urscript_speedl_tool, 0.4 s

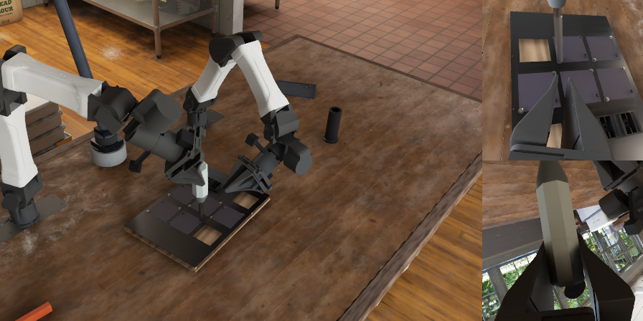R -64 682 845, 79 59 17, 0 -28 96, 34. L -6 796 946, -68 50 -54, -63 -2 78, 12. Camera 883, 2 60 80, 100 -4 0

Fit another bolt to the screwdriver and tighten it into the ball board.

speedl(in_tool([0.005, -0.084, 0.003, -0.27, 0.00, 0.37]), a=5) # right
rq_move(174) # right
speedl(in_tool([0.000, 0.000, 0.000, 0.00, 0.00, 0.00]), a=5) # left
rq_move(215) # left
